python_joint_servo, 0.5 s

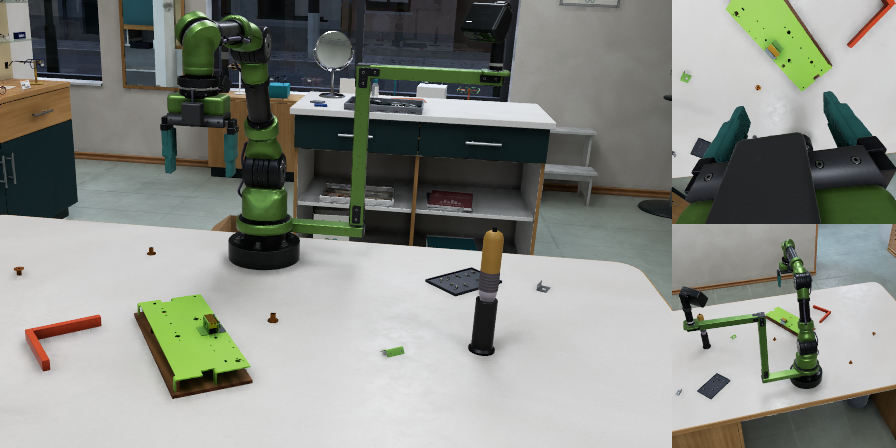R joints 2 17 0 72 -36 111 -39, 426 -19 320, 0 0 -100, 0 -100 0, 94. Camera 1586 345 612, -95 -10 -31, -12 99 4
arm.servo_j([0.040, 0.296, -0.008, 1.257, -0.626, 1.935, -0.679])
arm.gripper.move(0.094)

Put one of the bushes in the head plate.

arm.servo_j([0.023, 0.208, 0.056, 1.578, -0.496, 1.619, -0.768])
arm.gripper.move(0.042)
